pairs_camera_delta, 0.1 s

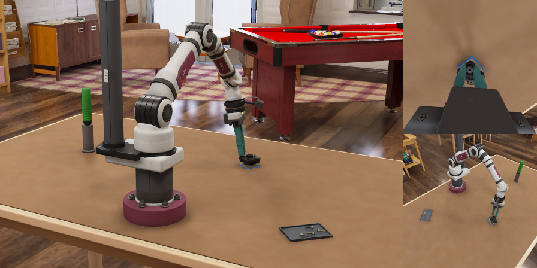R 134 56 2099, 16 96 24, 27 -27 92, 16. Camera 701, 1 -96 -28

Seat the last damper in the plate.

position x=+1 y=+3 z=+2 grip=-16
